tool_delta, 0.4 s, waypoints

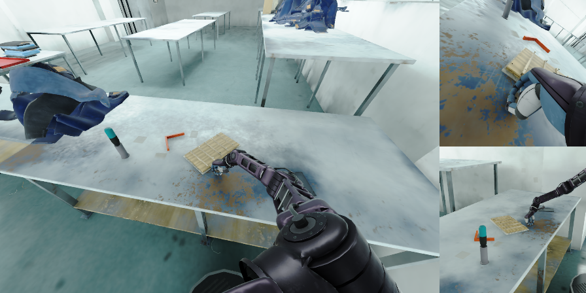R -21 687 484, -14 97 -17, -77 0 64, 0, tips 15 33 90, 16 44 91, 5 37 58, -8 35 51, -18 34 46. Base. Head -34 44. Camera 693, 0 70 71, 100 0 0

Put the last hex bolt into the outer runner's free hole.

R508501460t500502499i500498499m500500501r500500500l500500500 B500500500
